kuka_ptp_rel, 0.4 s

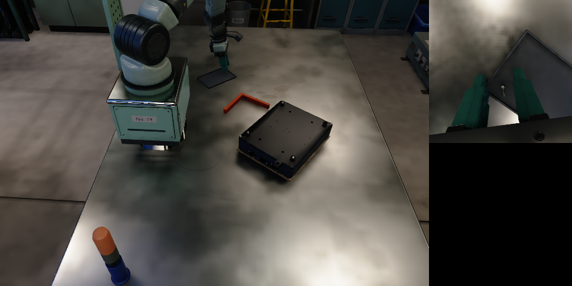R joints -56 60 18 101 -63 31 -54, 218 414 32, 21 -2 -98, -8 -100 0, 32. Camera 266 -872 831, -5 70 -71, 100 7 -1

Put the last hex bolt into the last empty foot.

PTP_REL {A1 -0.12, A2 0.29, A3 -0.13, A4 -0.25, A5 0.02, A6 -0.05, A7 0.25}
